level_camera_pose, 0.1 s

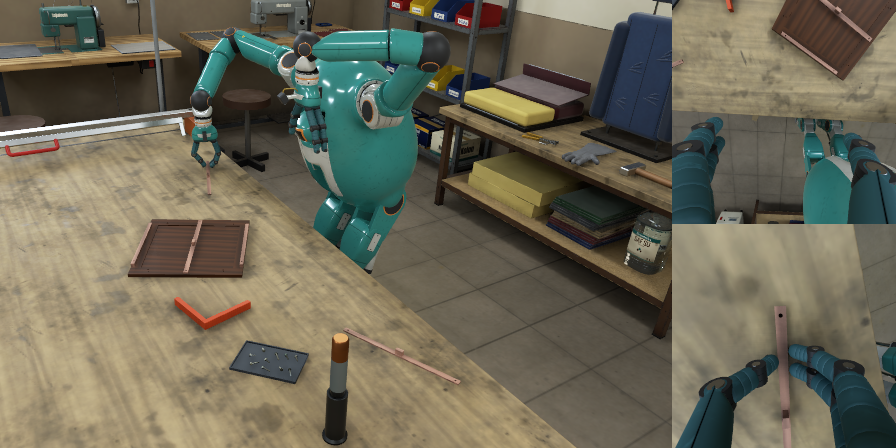R -433 869 2089, 5 100 1, 98 -5 21, 11, tips 0 -14 145, 12 13 146, -12 13 146. L -54 550 1521, 0 100 0, -54 0 84, 126, tips 0 75 145, 12 -74 147, -12 -74 147. Base. Camera 890, 2 47 88, 100 -5 0
R392717772505600501598495521011t500500500i500500500m500500500 L486638630500600500446500584126t500500500i500500500m500500500 B500500500

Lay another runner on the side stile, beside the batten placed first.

R392717772505600501598495521014t500498501i500502501m500501500
